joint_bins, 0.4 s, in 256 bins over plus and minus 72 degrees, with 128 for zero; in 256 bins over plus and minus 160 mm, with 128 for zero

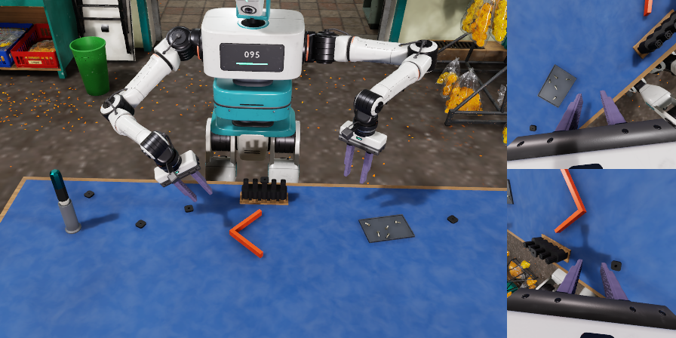R joints 52 40 -52 92 -91 94 31, 435 -145 73, -22 42 -88, 16 -87 -46, 45. L joints 109 69 -112 115 -85 83 8, 402 333 142, 1 0 -100, -58 -81 0, 44. Torso joints 332. Base. Camera 1529 54 1082, -77 -2 -64, -4 100 1

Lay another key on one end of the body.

131 131 119 139 111 129 65 89 132 141 124 109 127 132 129 87 128 128 128 128
